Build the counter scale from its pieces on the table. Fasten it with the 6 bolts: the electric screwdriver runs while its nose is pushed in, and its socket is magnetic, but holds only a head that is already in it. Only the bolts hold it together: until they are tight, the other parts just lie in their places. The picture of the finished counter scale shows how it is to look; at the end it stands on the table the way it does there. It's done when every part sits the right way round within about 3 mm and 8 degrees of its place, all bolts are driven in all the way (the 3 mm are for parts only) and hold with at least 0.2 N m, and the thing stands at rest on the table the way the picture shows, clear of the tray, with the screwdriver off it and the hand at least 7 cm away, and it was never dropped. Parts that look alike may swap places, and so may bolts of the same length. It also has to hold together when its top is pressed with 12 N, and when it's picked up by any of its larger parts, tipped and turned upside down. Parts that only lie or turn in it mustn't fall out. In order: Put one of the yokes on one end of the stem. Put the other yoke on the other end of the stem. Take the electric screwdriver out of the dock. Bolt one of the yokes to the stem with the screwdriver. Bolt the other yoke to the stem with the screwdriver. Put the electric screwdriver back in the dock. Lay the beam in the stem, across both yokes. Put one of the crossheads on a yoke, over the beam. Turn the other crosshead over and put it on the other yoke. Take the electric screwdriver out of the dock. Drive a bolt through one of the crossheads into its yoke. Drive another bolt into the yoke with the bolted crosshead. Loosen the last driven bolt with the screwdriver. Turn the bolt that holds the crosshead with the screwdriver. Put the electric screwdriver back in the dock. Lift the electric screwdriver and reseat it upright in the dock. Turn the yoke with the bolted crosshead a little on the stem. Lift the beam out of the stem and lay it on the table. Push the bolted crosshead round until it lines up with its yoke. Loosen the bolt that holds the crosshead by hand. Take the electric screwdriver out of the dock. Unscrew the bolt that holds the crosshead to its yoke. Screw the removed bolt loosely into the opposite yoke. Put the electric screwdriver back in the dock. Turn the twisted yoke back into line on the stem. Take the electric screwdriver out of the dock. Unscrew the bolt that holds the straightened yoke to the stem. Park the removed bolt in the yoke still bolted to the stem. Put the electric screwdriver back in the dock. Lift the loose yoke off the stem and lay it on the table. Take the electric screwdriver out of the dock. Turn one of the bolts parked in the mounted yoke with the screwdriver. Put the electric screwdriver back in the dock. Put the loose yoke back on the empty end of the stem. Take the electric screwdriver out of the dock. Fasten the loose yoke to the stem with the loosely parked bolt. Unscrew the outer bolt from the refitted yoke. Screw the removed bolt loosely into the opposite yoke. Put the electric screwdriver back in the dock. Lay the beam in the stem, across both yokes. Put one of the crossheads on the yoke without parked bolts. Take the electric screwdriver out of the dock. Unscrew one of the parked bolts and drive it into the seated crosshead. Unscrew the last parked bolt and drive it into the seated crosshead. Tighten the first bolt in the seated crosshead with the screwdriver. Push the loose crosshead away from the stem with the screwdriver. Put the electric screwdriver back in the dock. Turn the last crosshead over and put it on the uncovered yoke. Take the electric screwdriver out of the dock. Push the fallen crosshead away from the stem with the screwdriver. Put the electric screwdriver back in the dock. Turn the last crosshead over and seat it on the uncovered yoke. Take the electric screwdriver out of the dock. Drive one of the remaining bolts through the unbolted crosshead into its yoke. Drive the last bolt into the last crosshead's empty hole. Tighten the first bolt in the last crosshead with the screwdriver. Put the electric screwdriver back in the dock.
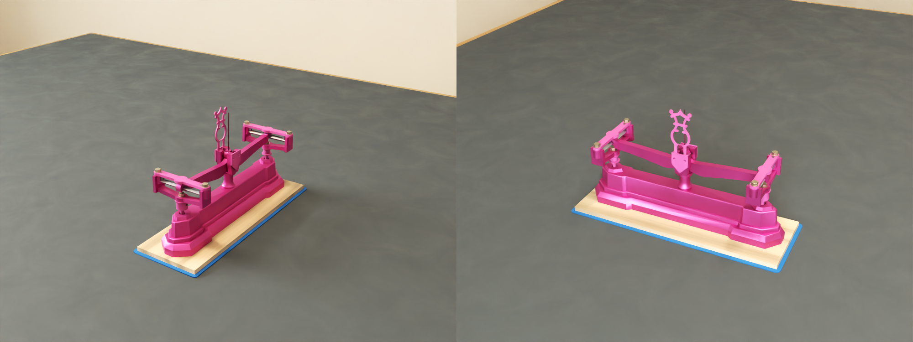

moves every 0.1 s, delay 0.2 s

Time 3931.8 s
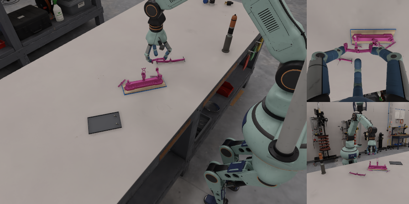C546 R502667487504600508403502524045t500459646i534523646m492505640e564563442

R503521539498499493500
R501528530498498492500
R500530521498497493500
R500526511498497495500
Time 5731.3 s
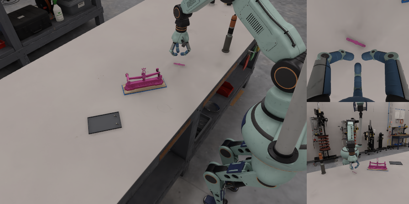C546 R532698529499600498406500535022t500481633i517509633m483510633e571584472

hold
R500500500
hold
hold
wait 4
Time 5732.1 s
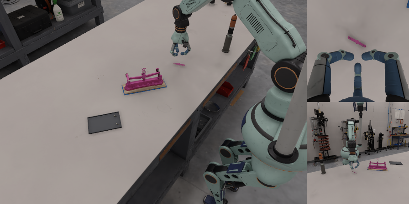C546 R532698529500600500404500529022t500481633i517509633m483510633e570583471

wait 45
R501501499500496500500t500497500i502502500m498501500
R502503499500489500500
R503504498500480500500t500497500i503502500m497502500
R504507496500472500500t500498500
R504510496500472500500
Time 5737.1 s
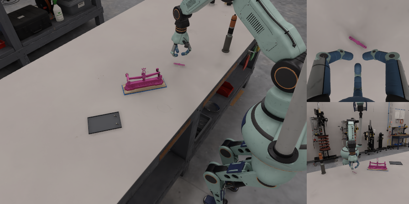C546 R533699529500600500401500512027t500478633i519511633m481511633e571583471

R504513496500476499500
R503516497500485499500
R501519498500494500500
R500519500
